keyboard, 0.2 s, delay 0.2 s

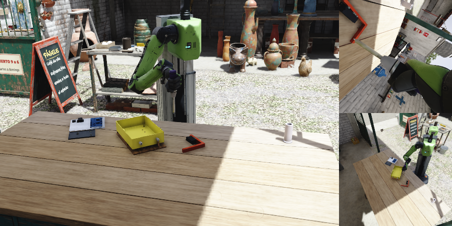R -22 516 1649, -41 15 -90, 91 14 -39, 0, tips 36 64 103, 20 35 73, 5 34 72, -9 30 67. Base. Camera 1590, -1 37 93, 100 3 0

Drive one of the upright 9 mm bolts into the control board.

> a15 r2 w2 i1 e2 B 0 0 -6.2
